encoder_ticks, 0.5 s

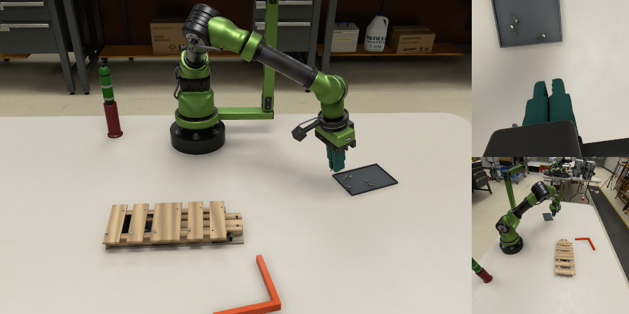R joints -4 45 61 97 -51 65 -60, 288 361 102, -9 20 -98, 91 42 0, 6. Camera 1177 86 723, -83 2 -56, 3 100 0
2006,2556,2743,3151,1469,2783,1366,6

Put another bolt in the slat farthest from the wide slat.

2154,2423,2727,3292,1596,2578,1712,4
